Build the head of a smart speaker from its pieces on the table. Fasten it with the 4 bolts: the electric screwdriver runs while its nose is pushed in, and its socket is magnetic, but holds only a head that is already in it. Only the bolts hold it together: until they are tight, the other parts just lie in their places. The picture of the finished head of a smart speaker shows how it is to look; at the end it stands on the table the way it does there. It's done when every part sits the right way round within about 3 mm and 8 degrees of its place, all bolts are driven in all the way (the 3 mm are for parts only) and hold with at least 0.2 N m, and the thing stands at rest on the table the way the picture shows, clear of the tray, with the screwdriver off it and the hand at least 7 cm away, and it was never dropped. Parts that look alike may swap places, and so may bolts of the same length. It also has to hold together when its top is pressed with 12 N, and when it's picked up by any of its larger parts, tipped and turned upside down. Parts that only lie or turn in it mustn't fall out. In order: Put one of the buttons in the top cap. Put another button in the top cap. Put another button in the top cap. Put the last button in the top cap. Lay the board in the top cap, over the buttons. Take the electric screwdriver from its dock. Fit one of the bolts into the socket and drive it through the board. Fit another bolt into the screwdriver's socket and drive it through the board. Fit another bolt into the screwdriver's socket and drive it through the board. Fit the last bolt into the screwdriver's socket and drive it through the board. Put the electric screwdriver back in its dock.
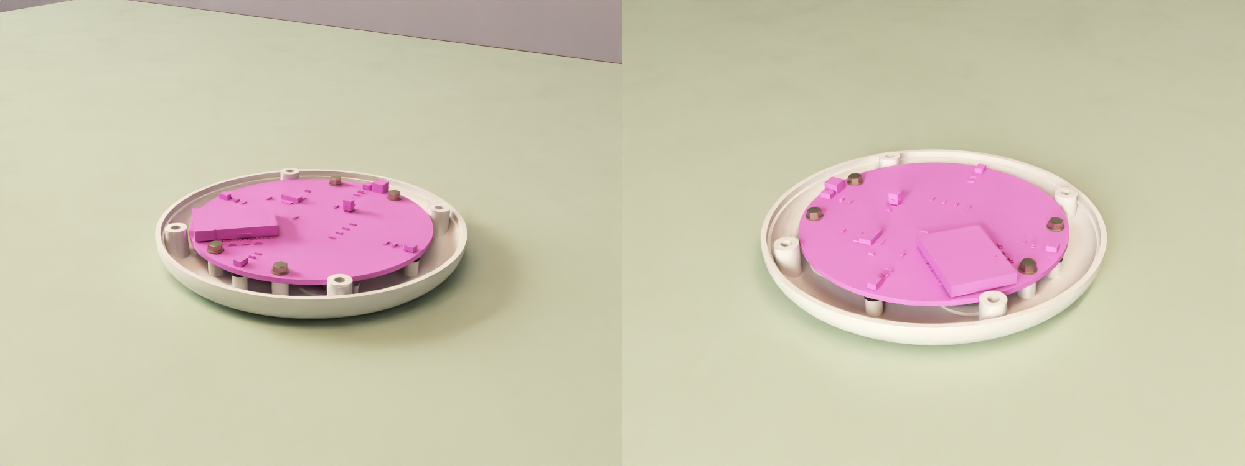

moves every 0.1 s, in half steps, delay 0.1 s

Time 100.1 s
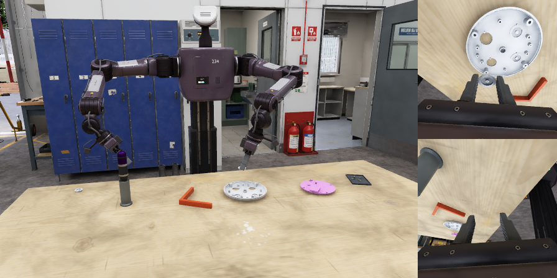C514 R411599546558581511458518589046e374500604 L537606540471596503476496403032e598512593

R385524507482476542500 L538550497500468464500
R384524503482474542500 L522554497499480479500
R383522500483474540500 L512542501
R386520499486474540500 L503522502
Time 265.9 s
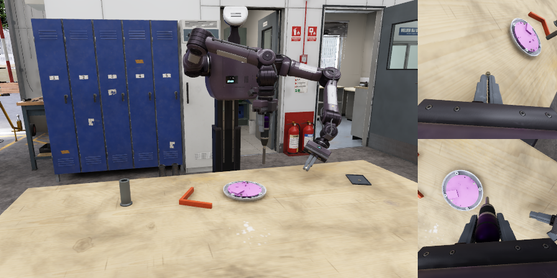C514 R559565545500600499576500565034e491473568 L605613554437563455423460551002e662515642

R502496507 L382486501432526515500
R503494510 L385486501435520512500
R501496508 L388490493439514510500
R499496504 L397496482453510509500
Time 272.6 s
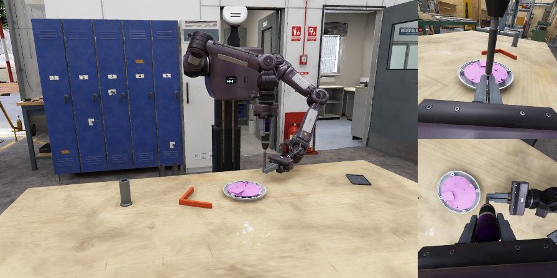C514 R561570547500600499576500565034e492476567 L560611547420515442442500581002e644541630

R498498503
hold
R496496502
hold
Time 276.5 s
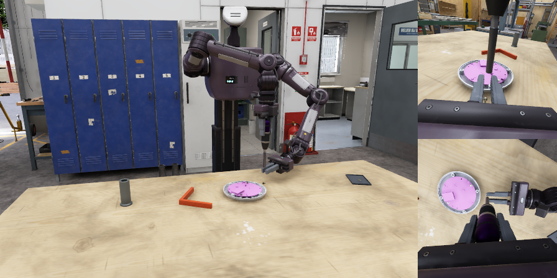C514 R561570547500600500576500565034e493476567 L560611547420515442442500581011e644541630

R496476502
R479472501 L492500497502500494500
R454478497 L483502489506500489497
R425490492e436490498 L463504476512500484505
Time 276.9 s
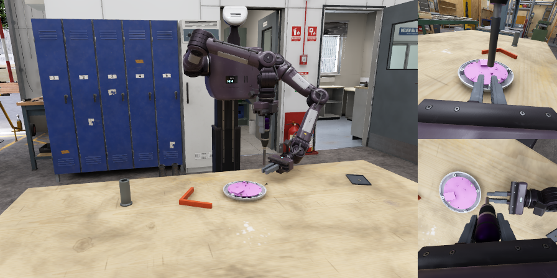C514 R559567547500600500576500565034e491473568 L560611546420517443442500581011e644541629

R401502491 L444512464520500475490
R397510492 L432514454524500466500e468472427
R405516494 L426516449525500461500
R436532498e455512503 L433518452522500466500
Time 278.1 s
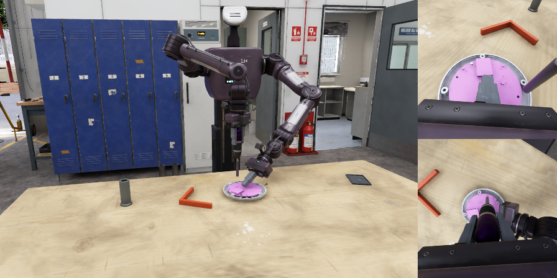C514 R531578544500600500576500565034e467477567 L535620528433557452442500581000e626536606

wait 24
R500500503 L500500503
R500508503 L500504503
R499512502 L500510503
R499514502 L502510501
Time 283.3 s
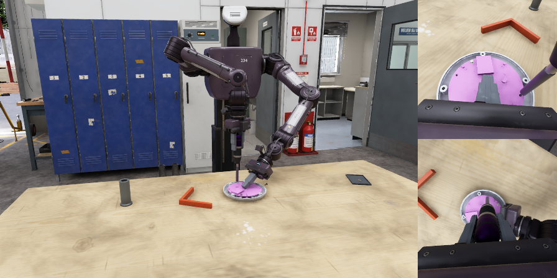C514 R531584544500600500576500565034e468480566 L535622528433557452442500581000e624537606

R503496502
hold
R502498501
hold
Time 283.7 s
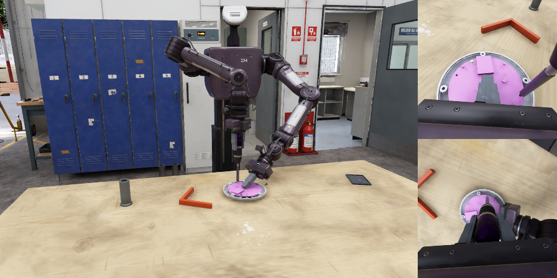C514 R531584544500600500576500565034e469480566 L535622528433557452442500581000e624537606

R499498502
R496498502
hold
hold
hold
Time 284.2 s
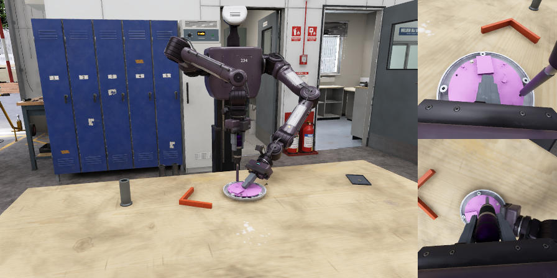C514 R531585544500600500576500565034e469481566 L535622528433557452442500581000e624537606

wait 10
R499498502
R499502502
R499506502
R500508503
R500506503
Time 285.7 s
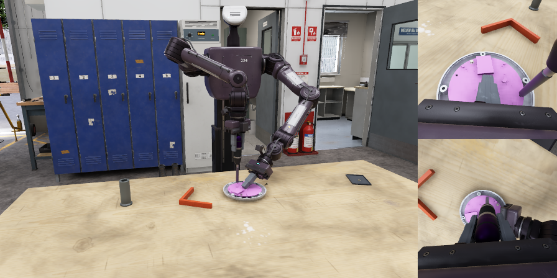C514 R531586544500600500576500565034e469481566 L535622528433557452442500581000e624537606

R499502502
R500500500
hold
hold
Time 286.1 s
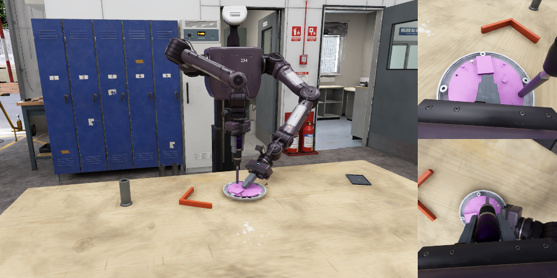C514 R531587544500600500576500565034e469482566 L535622528433557452442500581000e624537606

R499498502
R499500502
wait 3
R499502502
hold
hold
R499504502
hold
hold
R499504502
R500504503
hold
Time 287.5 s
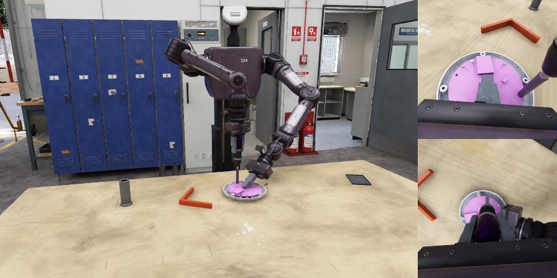C514 R531587544500600500576500565034e469482566 L535622528433557452442500581000e624537606

hold
R499506502
hold
hold
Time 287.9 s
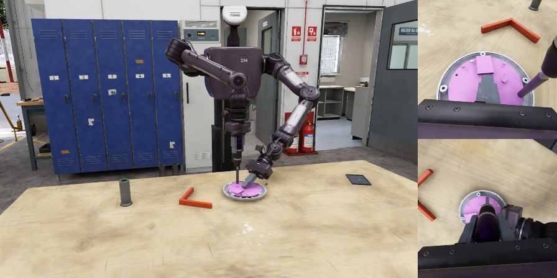C514 R531588544500600500576500566034e469483566 L535622528433557452442500581000e624537606

hold
hold
R499506502
hold
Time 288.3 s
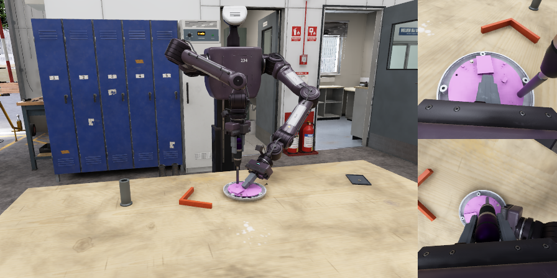C514 R531588544500600500576500565034e469483566 L535622528433557452442500581000e624537606

R498506503
R498508503
hold
hold
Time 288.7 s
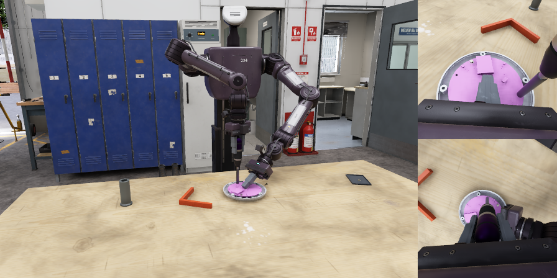C514 R531588544500600500576500565034e469483566 L535622528433557452442500581000e624537606

hold
hold
hold
hold
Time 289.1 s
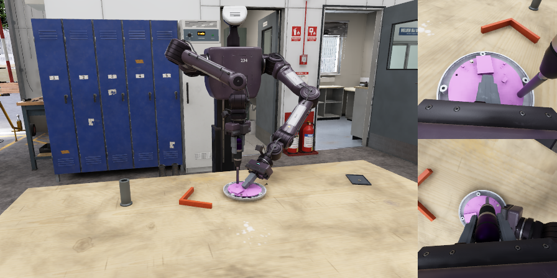C514 R531588544500600500576500565034e469483565 L535622528433557452442500581000e624537606

hold
hold
hold
R498508503
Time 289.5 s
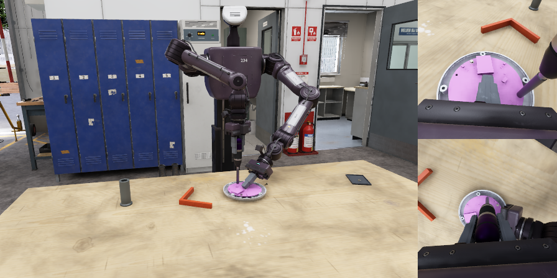C514 R531588544500600500576500565034e469483565 L535622528433557452442500581000e624537606

hold
hold
hold
hold
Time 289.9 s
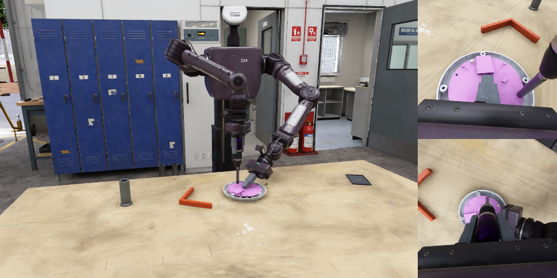C514 R531588544500600500575500566034e469483565 L535622528433557452442500581000e624537606

hold
hold
hold
hold
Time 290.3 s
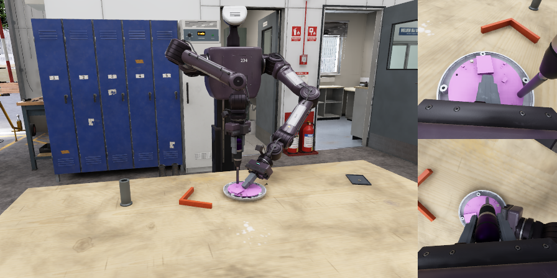C514 R531588544500600500576500565034e469483565 L535622528433557452442500581000e624537606

hold
hold
hold
R498508503
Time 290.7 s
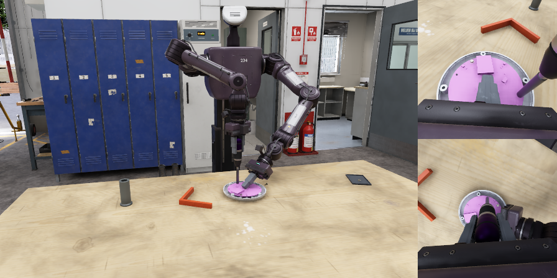C514 R531588544500600500576500565034e469483565 L535622528433557452442500581000e624537606

R498510503
hold
hold
hold
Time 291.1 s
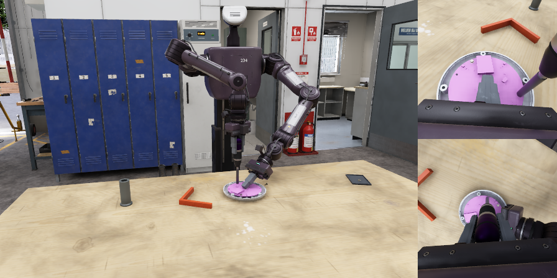C514 R531588544500600500576500565034e469483565 L535622528433557452442500581000e624537606

hold
R498508503
hold
hold
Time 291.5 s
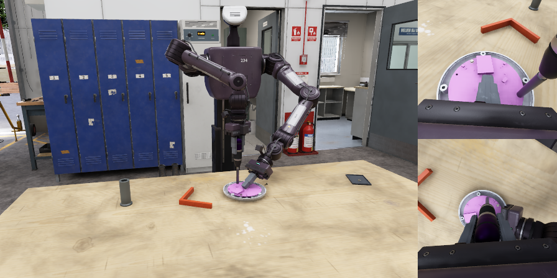C514 R531588544500600500576500565034e469483565 L535622528433557452442500581000e624537606

hold
hold
hold
R498510503
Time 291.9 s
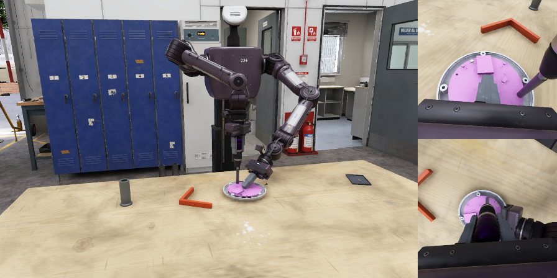C514 R531588544500600500576500565034e470483565 L535622528433557452442500581000e624537606

hold
hold
hold
hold
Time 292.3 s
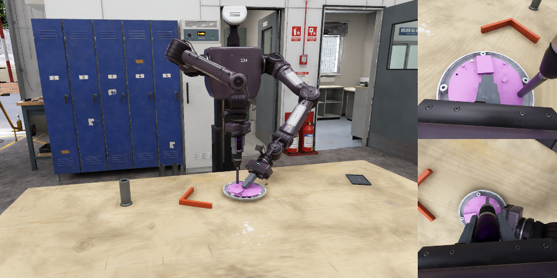C514 R531588544500600500576500565034e470483565 L535622528433557452442500581000e624537606

hold
hold
hold
hold
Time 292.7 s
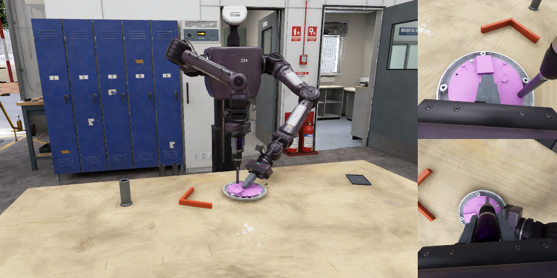C514 R531588544500600500576500565034e470483565 L535622528433557452442500581000e624537606

hold
hold
hold
hold
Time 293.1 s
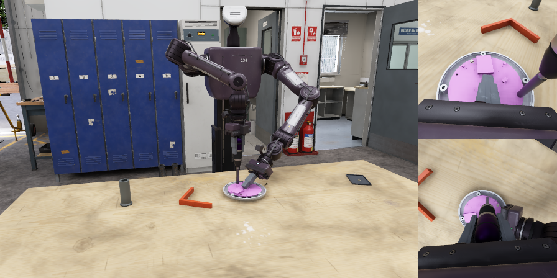C514 R531588544500600500576500565034e469483565 L535622528433557452442500581000e624537606

hold
R498512503
R498510503
hold
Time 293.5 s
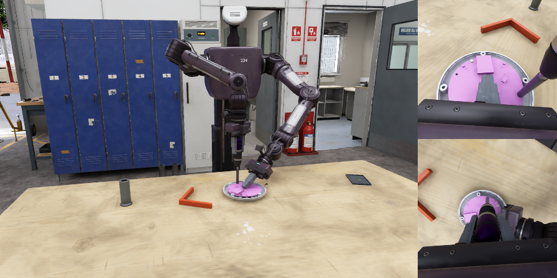C514 R531588544500600500576500565034e469483565 L535622528433557452442500581000e624537606

hold
hold
hold
hold
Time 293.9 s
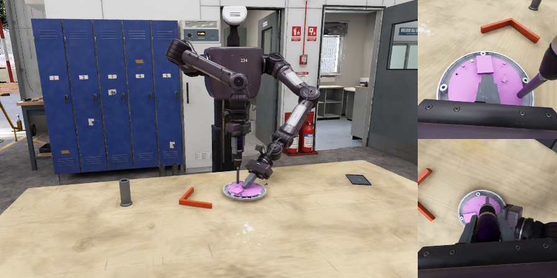C514 R531588544500600500576500565034e470483565 L535622528433557452442500581000e624537606

hold
hold
hold
hold
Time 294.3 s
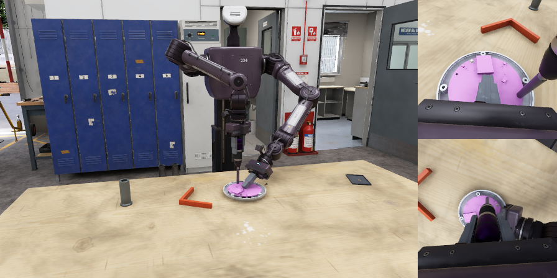C514 R531588544500600500576500565034e470483565 L535622528433557452442500581000e624537606

hold
hold
hold
hold
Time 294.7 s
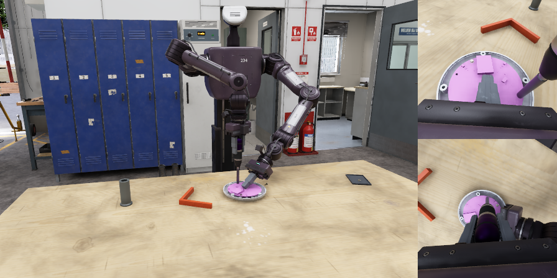C514 R531588544500600500576500565034e470483565 L535622528433557452442500581000e624537606

hold
hold
hold
hold
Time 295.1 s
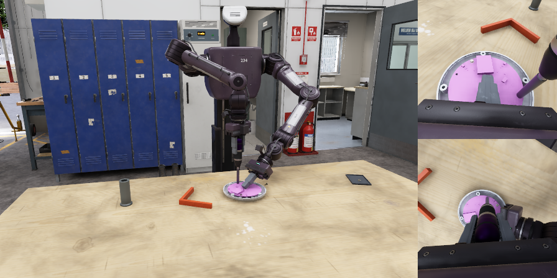C514 R531588544500600500576500565034e469483565 L535622528433557452442500581000e624537606

hold
hold
hold
hold
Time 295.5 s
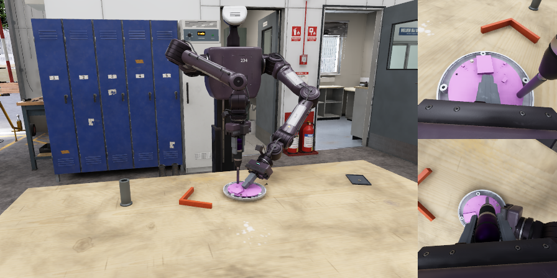C514 R531588544500600500576500565034e470483565 L535622528433557452442500581000e624537606

hold
hold
hold
hold
